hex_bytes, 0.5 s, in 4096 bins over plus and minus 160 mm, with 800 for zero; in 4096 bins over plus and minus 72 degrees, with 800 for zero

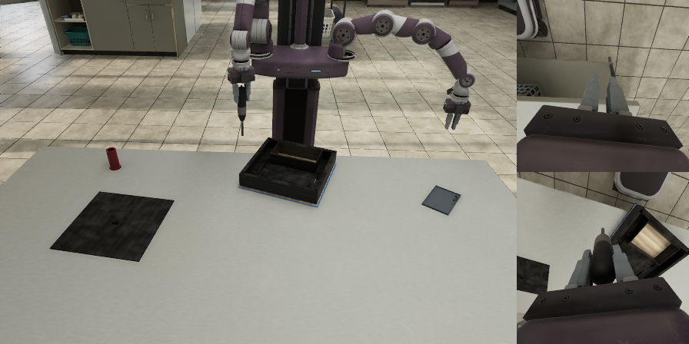R -64 589 1374, 0 100 0, 93 0 38, 35. L 873 782 1514, 0 100 0, 98 0 -19, 18. Base. Camera 877, 0 56 83, 100 0 0

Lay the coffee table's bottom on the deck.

7FC7FD802805803800BC27FC802801805800800CFE8377C8757
